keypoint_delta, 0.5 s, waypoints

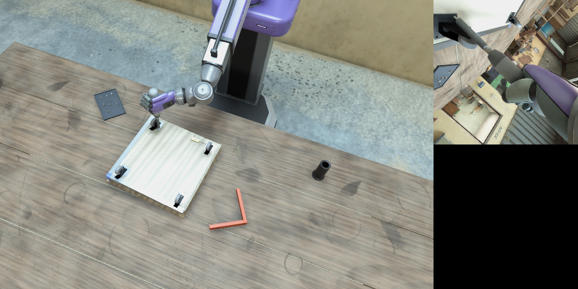R -224 909 769, -85 3 53, -51 17 -84, 0, tips 36 66 102, 19 32 74, 6 29 74, -8 26 69, -19 27 71. Base. Camera 1107, 5 85 53, 100 -5 0

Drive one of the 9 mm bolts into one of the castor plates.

R501500501502500503497501495t498502499i500500499m500500501r500503484l502499480
